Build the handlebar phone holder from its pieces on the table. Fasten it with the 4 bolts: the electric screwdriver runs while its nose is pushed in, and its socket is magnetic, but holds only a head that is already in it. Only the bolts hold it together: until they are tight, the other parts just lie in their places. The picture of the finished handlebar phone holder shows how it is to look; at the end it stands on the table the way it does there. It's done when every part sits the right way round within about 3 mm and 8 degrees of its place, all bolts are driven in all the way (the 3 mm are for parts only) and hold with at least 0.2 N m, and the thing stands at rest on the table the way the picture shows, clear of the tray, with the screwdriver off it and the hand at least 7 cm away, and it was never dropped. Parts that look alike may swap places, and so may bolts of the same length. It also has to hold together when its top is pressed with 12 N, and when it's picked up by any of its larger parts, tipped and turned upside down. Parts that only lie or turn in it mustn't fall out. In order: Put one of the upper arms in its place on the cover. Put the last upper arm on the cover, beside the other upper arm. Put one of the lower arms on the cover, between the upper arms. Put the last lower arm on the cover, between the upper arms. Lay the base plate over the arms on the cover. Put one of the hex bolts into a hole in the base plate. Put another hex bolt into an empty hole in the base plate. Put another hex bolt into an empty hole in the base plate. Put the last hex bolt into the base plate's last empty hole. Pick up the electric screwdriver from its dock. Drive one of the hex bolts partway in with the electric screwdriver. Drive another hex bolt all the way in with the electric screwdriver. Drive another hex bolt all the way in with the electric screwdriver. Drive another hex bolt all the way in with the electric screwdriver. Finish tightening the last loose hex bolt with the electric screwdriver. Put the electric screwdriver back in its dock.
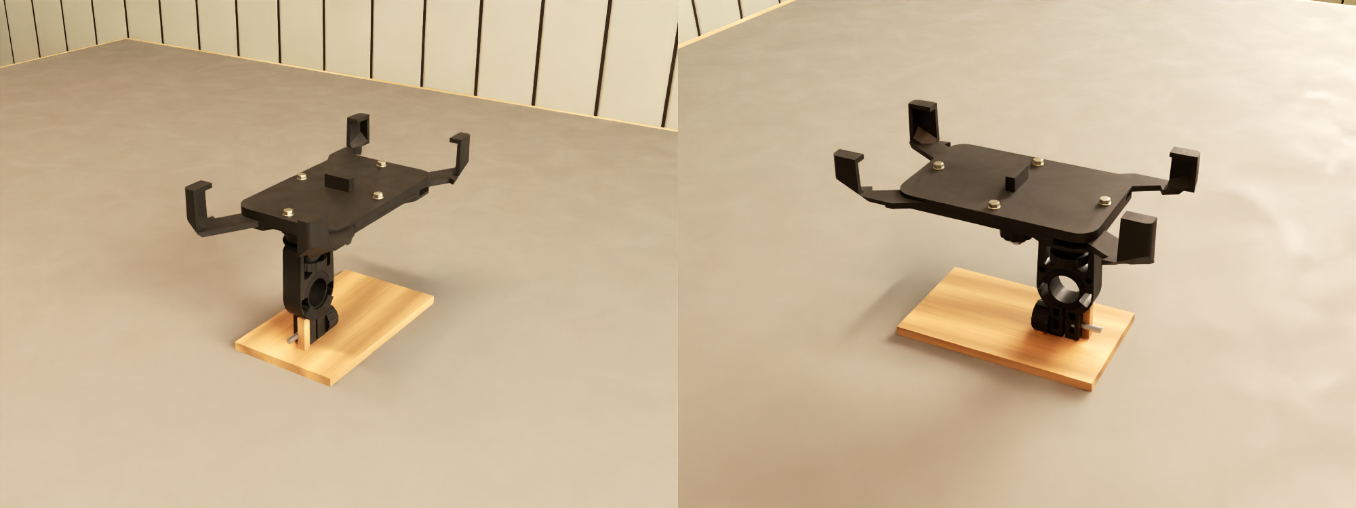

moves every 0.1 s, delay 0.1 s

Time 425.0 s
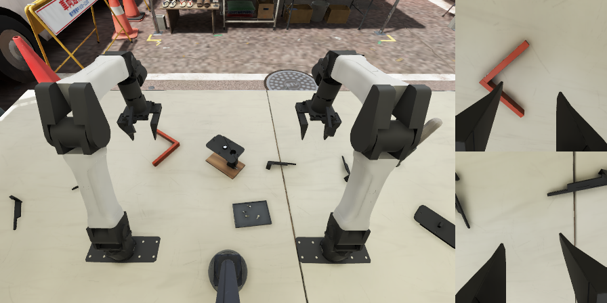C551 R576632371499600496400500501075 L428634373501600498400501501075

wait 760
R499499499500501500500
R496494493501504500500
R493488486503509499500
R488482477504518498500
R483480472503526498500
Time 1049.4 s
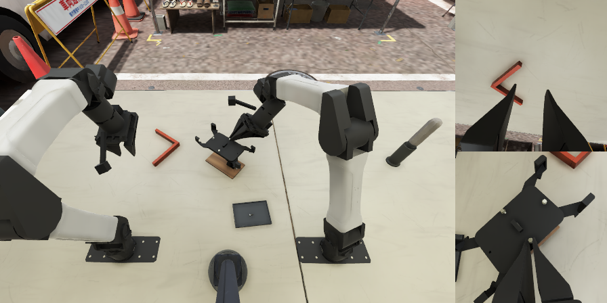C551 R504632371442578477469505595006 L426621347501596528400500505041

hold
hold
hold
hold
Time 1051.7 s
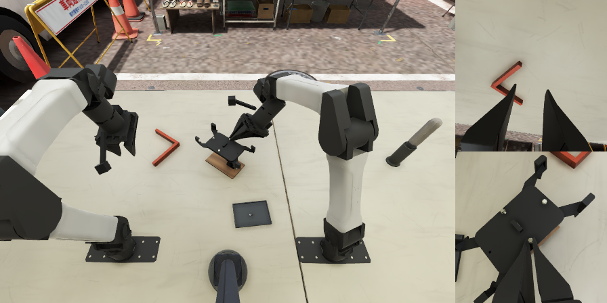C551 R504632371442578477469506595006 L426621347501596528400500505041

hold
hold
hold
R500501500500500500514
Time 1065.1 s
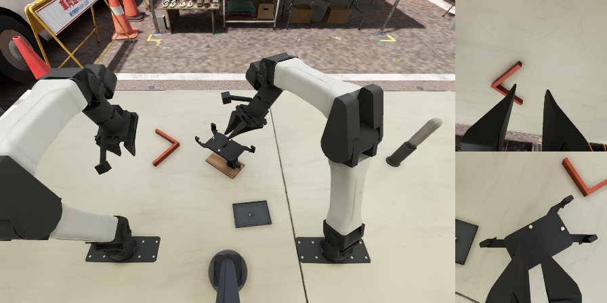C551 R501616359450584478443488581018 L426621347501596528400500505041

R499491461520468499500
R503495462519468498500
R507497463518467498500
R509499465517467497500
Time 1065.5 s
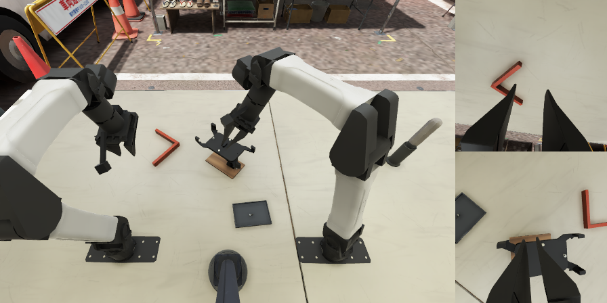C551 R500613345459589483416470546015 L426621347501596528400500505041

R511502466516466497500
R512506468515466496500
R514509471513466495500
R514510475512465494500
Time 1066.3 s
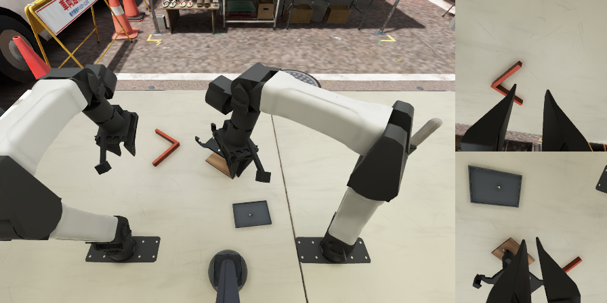C551 R509619323483598490418481446015 L426621347501596528400500505041

R516518487506465491500
R515521489505465489500
R514522491503465487500
R512523491501465485500
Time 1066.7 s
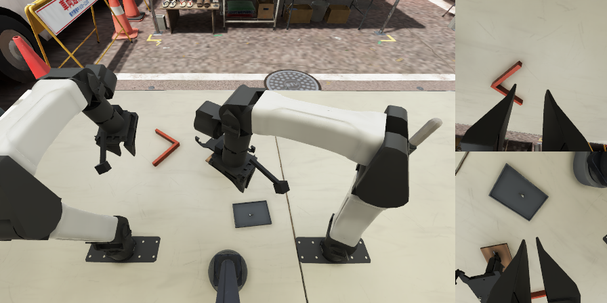C551 R515625318497600494445493417015 L426621347501596528400500505041

R511526493499466484500
R509530494498466483500
R509537496497467484500
R509543497497469485500
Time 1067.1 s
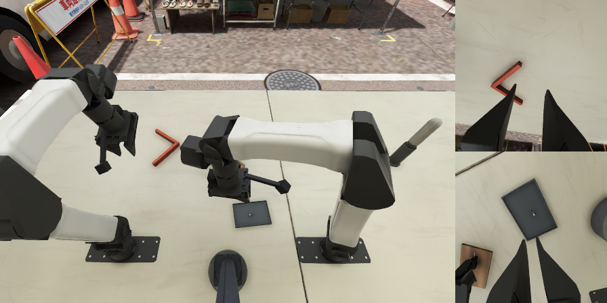C551 R519636316522598499492500400015 L426621347501596528400500505041

R508542499498475489500
R505536499499482492500
R502525498500489496500
R501516497500494498500
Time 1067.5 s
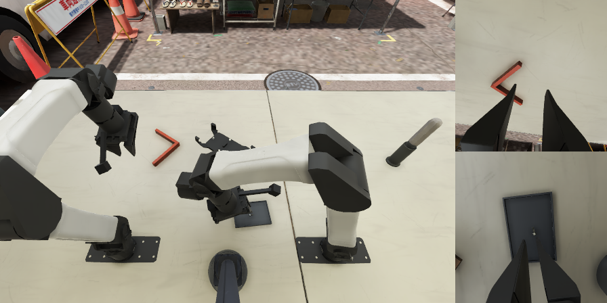C551 R521650315534594505522497402015 L426621347501596528400500505041

R500508498
R500505499500498499500
hold
hold
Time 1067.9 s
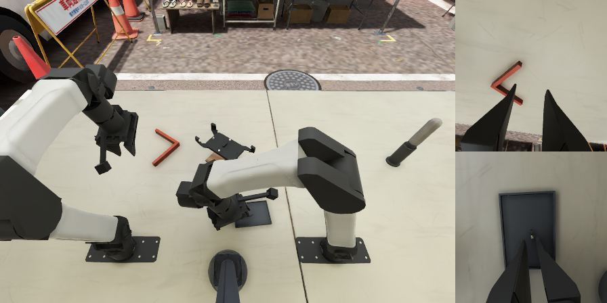C551 R521653314534594506525497403015 L426621347501596528400500505041

hold
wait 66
R501504500500500499500
R501506501
R502507500500500499500
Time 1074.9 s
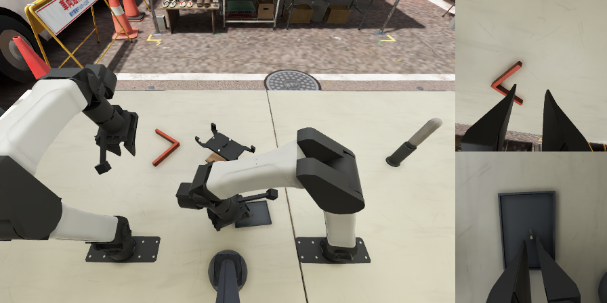C551 R521654315535594506525497403015 L426621347501596528400500505041

R502507500
R502506500
R501506500499501500500
R501505500
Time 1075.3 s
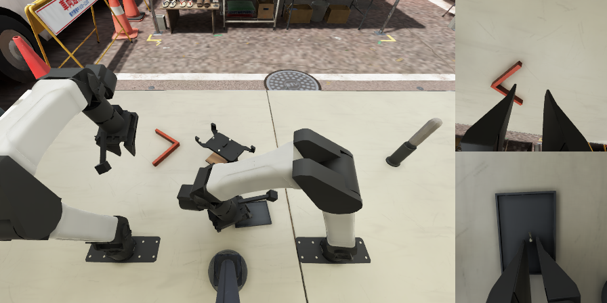C551 R522656314534594505524497403015 L426621347501596528400500505041

R501504501
R501503500500500499500
hold
hold
R501503501
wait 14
R501503500500500499485
hold
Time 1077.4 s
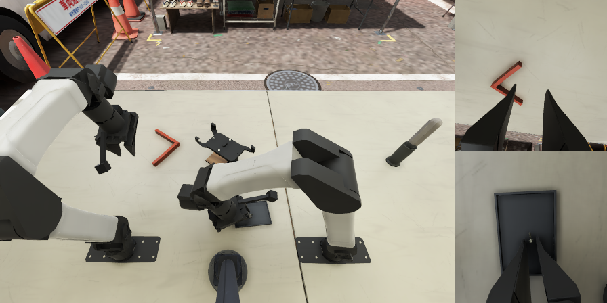C551 R521656314534594506524497403006 L426621347501596528400500505041

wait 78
R501502500
R500496501499500500500
R499489501499501501500
R496477503497502504500
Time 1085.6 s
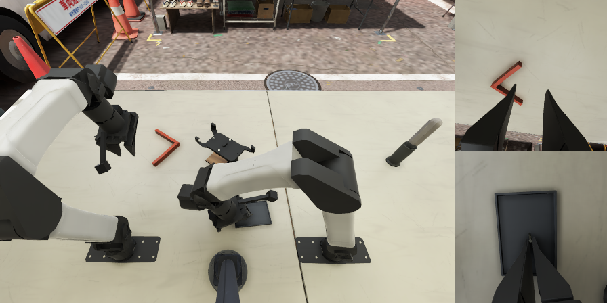C551 R522655315535594505524496403006 L426621347501596528400500505041

R493467507495504508500
R489457511492507513500
R486450514490508517500
R485448517491508522500
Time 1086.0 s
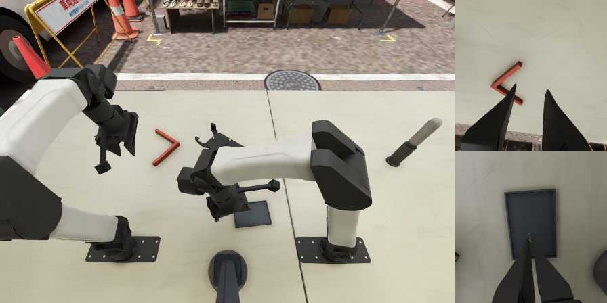C551 R519643318524597495518491402006 L426621347501596528400500505041

R486450518493508526500
R485453522494507528500
R483455527494507530500
R483466535494507530500
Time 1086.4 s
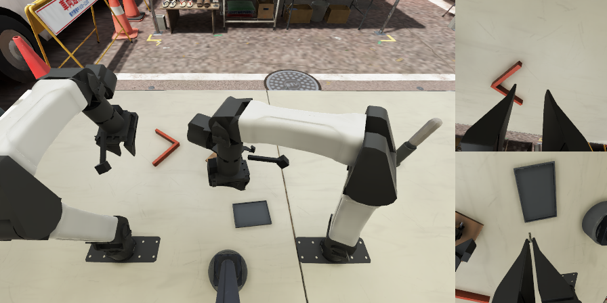C551 R512625325489598484512486402006 L426621347501596528400500505041

R486478540493507529500
R490493545496506530500
R493502548500505531500
R499512546504504530500
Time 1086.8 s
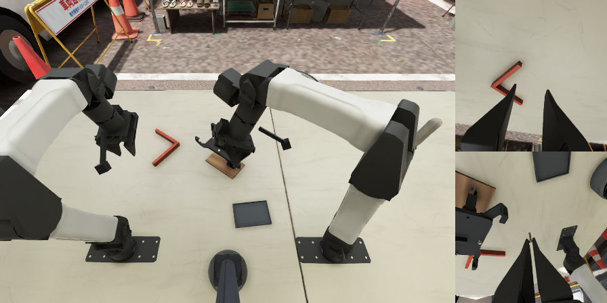C551 R507619338456587479510482402006 L426621347501596528400500505041

R504518542507503527500
R507518531507502520500
R507514520506502513500
R505510511
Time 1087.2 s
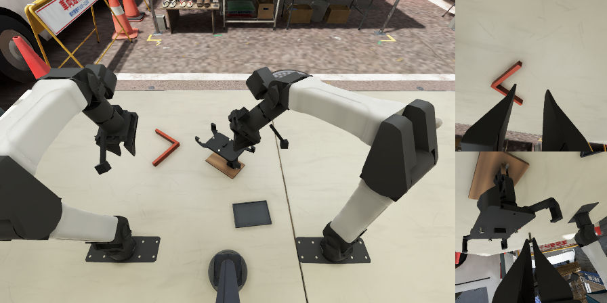C551 R508626355427567488510492401006 L426621347501596528400500505041

R504508504
R502505501
R502504500500500501500
hold
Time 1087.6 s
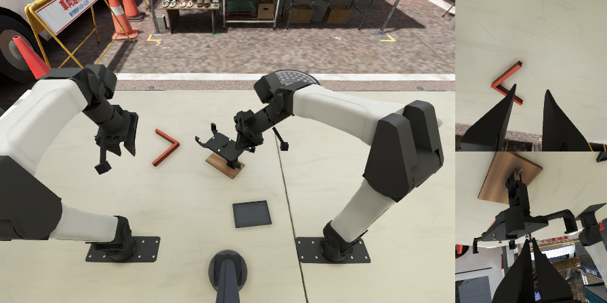C551 R509629357425565490509495401006 L426621347501596528400500505041

R501502500
hold
hold
R500499500
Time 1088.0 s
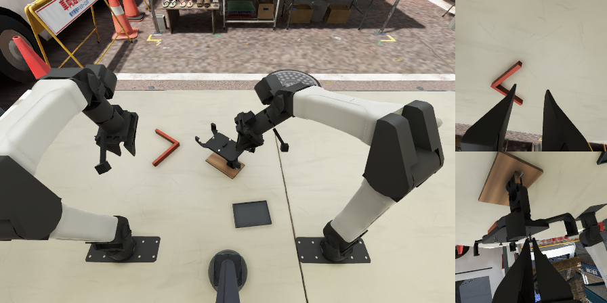C551 R510630357425565490509494401006 L426621347501596528400500505041

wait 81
R499501499
R497505498499499500500
R498506498499499500500
R499506498
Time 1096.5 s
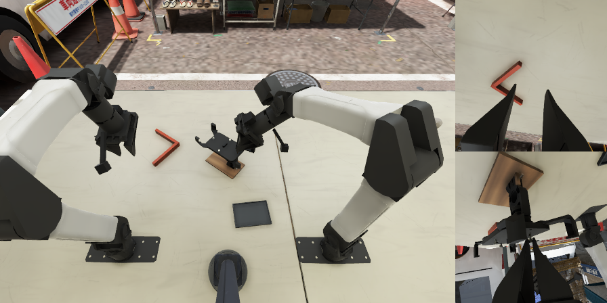C551 R509631356425565489509494401006 L426621347501596528400500505041

R499505498
R499505497
R499506497
R499507497
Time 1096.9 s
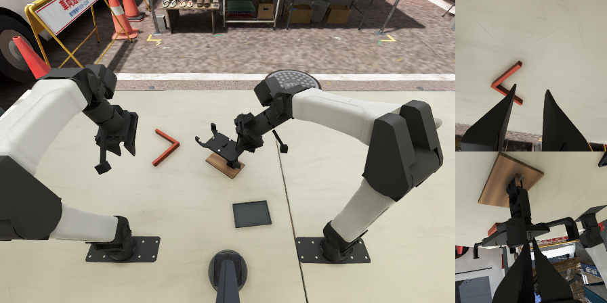C551 R509631356424565489509495401006 L426621347501596528400500505041

hold
hold
hold
hold
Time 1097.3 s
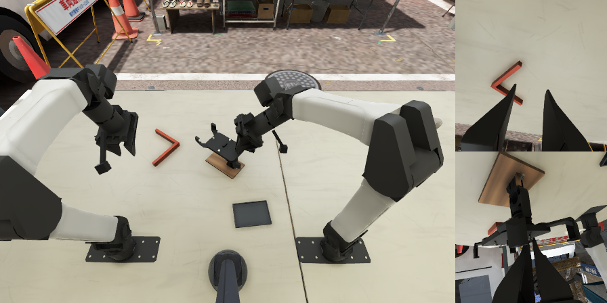C551 R509631357424564490509495401006 L426621347501596528400500505041

hold
hold
hold
hold
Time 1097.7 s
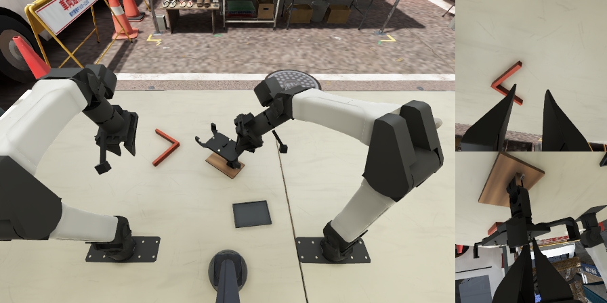C551 R509631357424564490509495401006 L426621347501596528400500505041

hold
hold
hold
hold
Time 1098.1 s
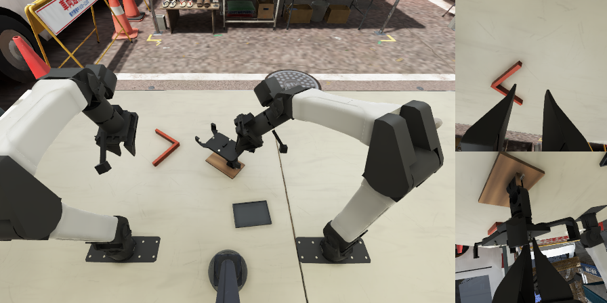C551 R509631357424564490509495401006 L426621347501596528400500505041

hold
hold
hold
hold
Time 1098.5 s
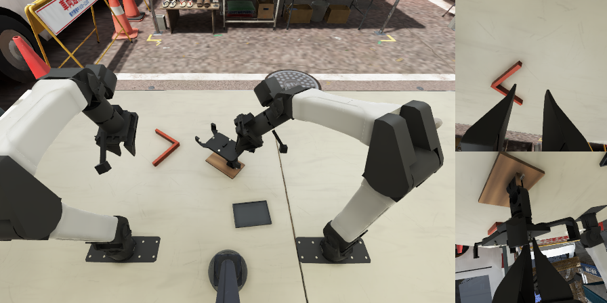C551 R509631357424564490509495401006 L426621347501596528400500505041

hold
hold
hold
hold
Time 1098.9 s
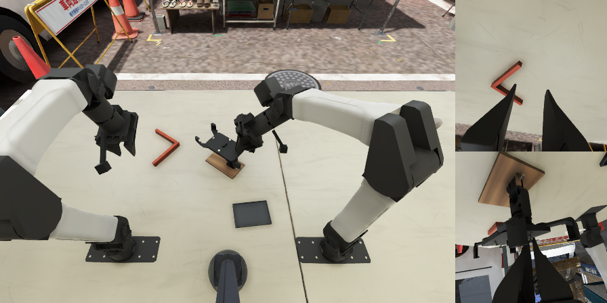C551 R509631357424564490509495401006 L426621347501596528400500505041

hold
hold
hold
hold
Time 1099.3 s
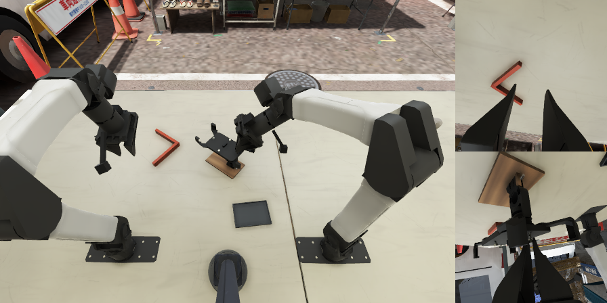C551 R509631357424564490509495401006 L426621347501596528400500505041

hold
hold
hold
hold
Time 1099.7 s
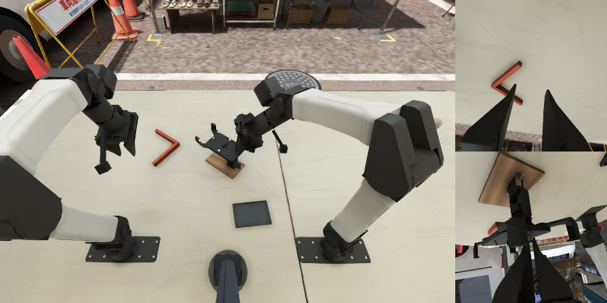C551 R509631357424564490509495401006 L426621347501596528400500505041

hold
hold
hold
hold
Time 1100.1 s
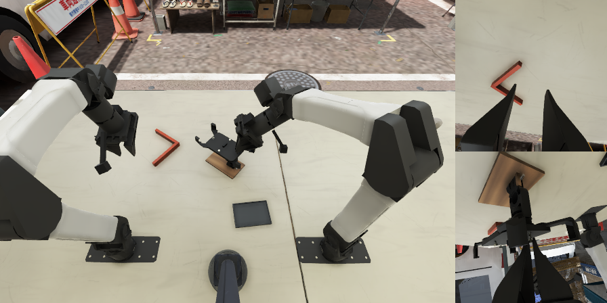C551 R509631357424564490509495401006 L426621347501596528400500505041

hold
hold
hold
hold
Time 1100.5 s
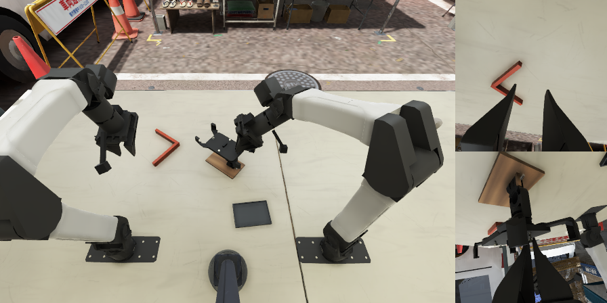C551 R509631357424564490509495401006 L426621347501596528400500505041

hold
hold
hold
hold
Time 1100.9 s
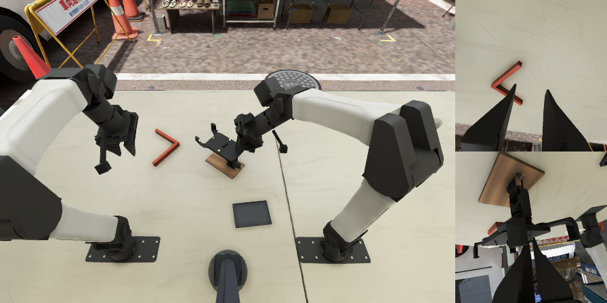C551 R509631357424564490509495401006 L426621347501596528400500505041

hold
hold
hold
hold
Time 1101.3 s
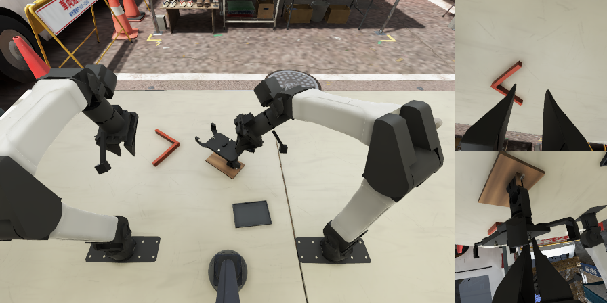C551 R509631357424564490509495401006 L426621347501596528400500505041

hold
hold
hold
hold
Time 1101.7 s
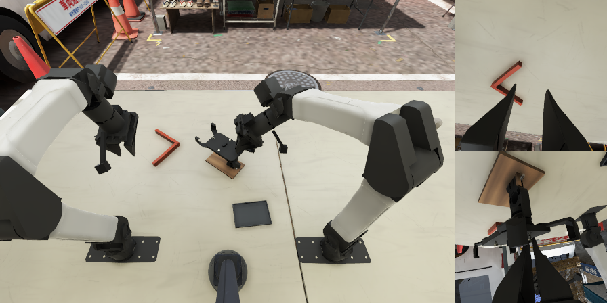C551 R509631357424564490509495401006 L426621347501596528400500505041

hold
hold
hold
hold
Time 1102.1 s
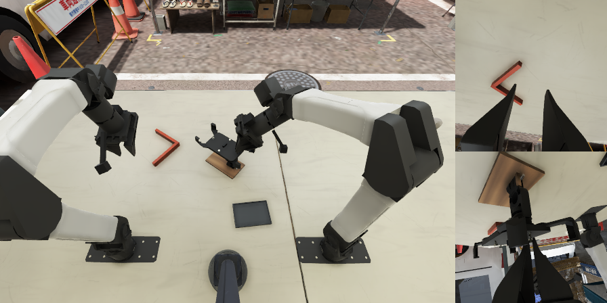C551 R509631357424564490509495401006 L426621347501596528400500505041

hold
hold
hold
hold
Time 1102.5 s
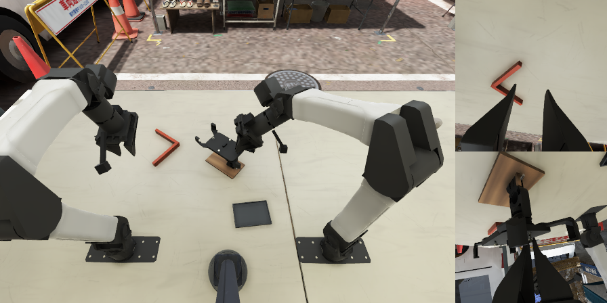C551 R509631357424564490509495401006 L426621347501596528400500505041

hold
hold
hold
hold
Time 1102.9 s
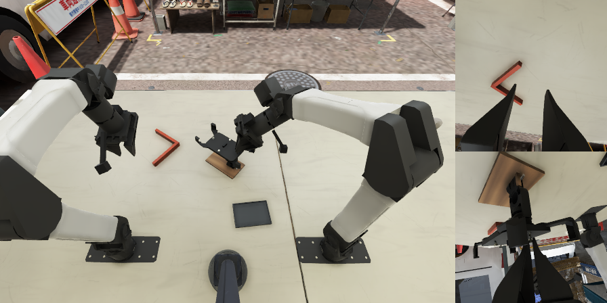C551 R509631357424564490509495401006 L426621347501596528400500505041

hold
hold
hold
hold
hold
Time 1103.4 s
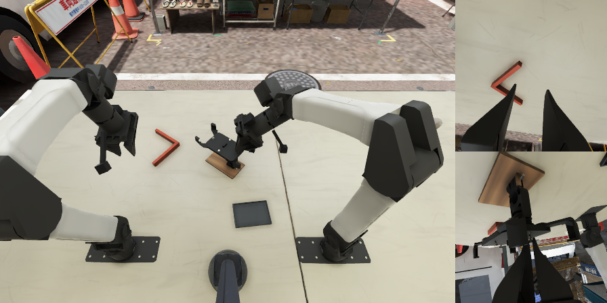C551 R509631357424564490509495401006 L426621347501596528400500505041

hold
hold
hold
R500505497
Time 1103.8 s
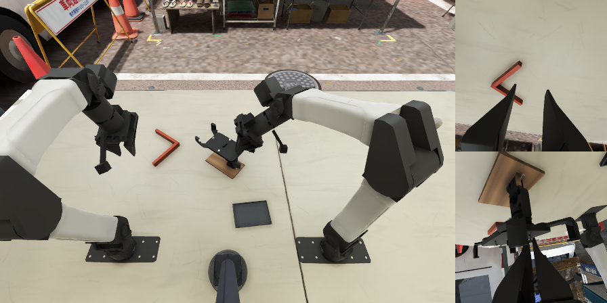C551 R509631357424564490509495401006 L426621347501596528400500505041

R500502498499499499500
R500500499500499499500
hold
R499500499
